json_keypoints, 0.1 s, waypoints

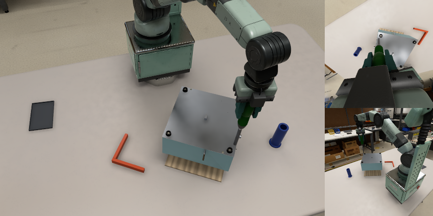R 598 88 395, 0 0 -100, -22 -97 0, 34. Camera 1046 -285 1085, -60 17 -78, 27 96 0
{"arm": {"points": [598.4, 87.3, 514.6, 604.4, 113.8, 394.6, 592.3, 61.2, 394.5]}}

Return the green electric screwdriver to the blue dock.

{"arm": {"points": [577.0, 150.6, 516.0, 579.7, 159.8, 395.9, 575.2, 140.3, 396.0]}}
